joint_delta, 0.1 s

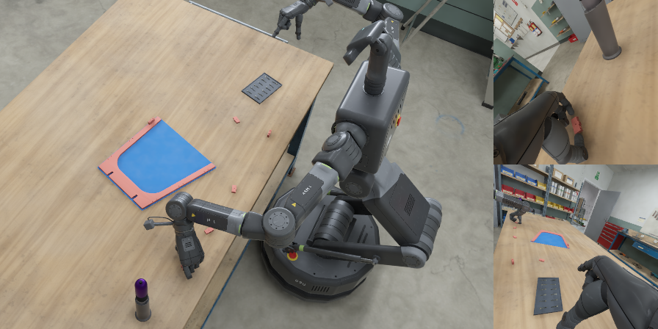R joints 53 78 -30 105 125 -65 -23, 447 -284 194, -7 45 -89, 66 69 29, 71, tips 15 -12 123, 15 104 124, 6 43 74, -10 41 66, -21 39 59. L joints 52 78 -50 75 55 -106 129, 352 674 -3, 0 0 -100, 73 -68 0, 23, tips 17 -20 107, 17 -74 108, 6 -44 74, -10 -40 66, -21 -39 60. Torso joints 182. Base. Camera 12 1375 1631, 17 -57 -80, -89 -43 12

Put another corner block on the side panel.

R500500500500500500500499t500500500i500501500m500500500r500500500l500500500 L499497499496498503500500t500500500i500500500m500500500r500500500l500500500 B500500500
